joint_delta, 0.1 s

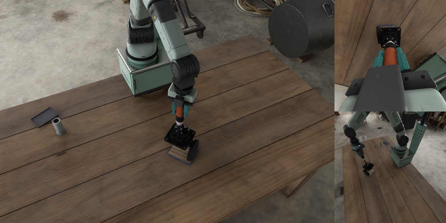R joints 16 25 17 103 -9 53 51, 462 -59 310, 0 -1 -100, -72 -69 1, 34. Camera 1028 -410 1113, -57 29 -77, 44 90 2

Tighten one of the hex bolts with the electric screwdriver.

R505498501502505501493466
